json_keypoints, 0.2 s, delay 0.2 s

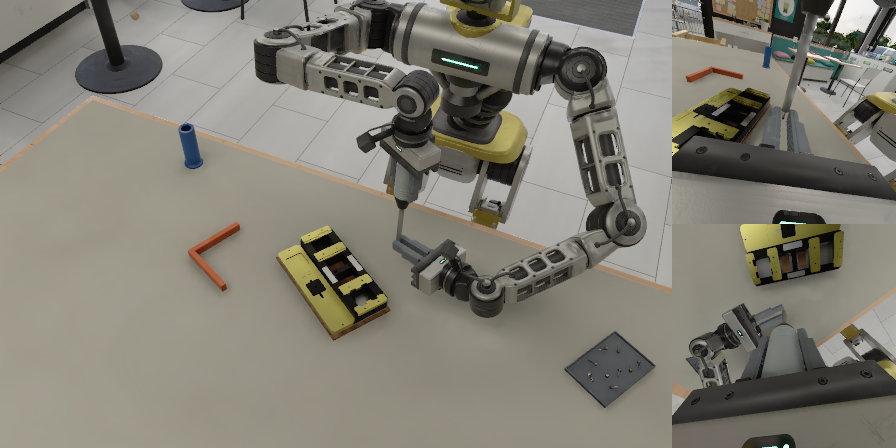R 380 1 1018, 0 0 -100, -50 -87 0, 38. L 383 10 867, -34 -93 -12, -94 34 0, 10. Base. Camera 1163 249 1799, -61 -30 -74, -45 89 0
{"right": {"points": [379.7, 1.2, 1138.2, 394.5, 25.9, 1018.2, 365.7, -24.0, 1018.2]}, "left": {"points": [423.8, 121.7, 881.6, 369.3, 14.7, 866.8, 397.6, 4.5, 866.9]}, "base": [0.0, 0.0, 0.000]}

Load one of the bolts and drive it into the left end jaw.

{"right": {"points": [379.2, 0.5, 1147.8, 391.8, 21.0, 1027.9, 367.9, -20.2, 1027.8]}, "left": {"points": [426.5, 133.1, 880.6, 372.2, 26.2, 865.5, 400.2, 16.1, 865.4]}}
